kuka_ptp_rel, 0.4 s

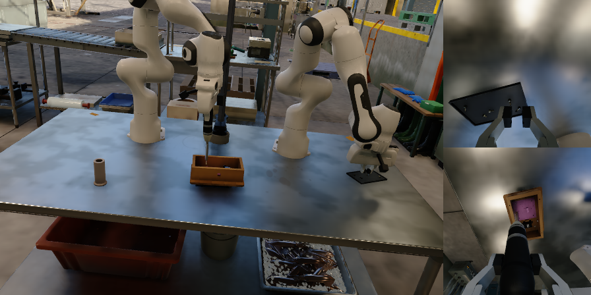R joints 18 -4 21 131 4 51 -46, 449 -32 1044, 0 3 -100, -99 11 0, 34. L joints 21 22 -59 154 49 28 107, 311 635 824, -5 -8 -100, 18 -98 7, 13. Camera 1668 51 1460, -91 -2 -40, -6 99 9

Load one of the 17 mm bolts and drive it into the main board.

R: PTP_REL {A1 -0.15, A2 3.05, A3 -0.08, A4 2.24, A5 -1.89, A6 -4.47, A7 -0.50}
R: GRIP(24.4)
L: PTP_REL {A1 -10.02, A2 3.42, A3 10.88, A4 1.72, A5 16.69, A6 -7.79, A7 -6.60}
